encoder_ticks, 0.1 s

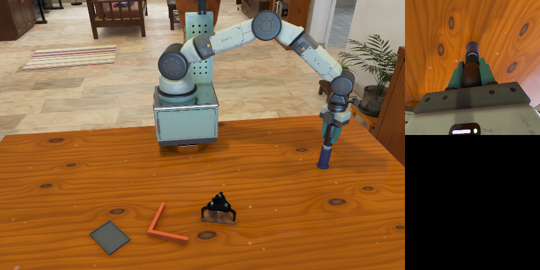R joints -76 60 -16 68 17 53 120, 237 536 140, 0 0 -100, 89 47 0, 33. Camera 1198 -45 817, -83 8 -55, 10 99 -1
1188,2736,1869,2825,2243,2654,3410,33

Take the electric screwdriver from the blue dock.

1188,2732,1869,2827,2243,2658,3410,0
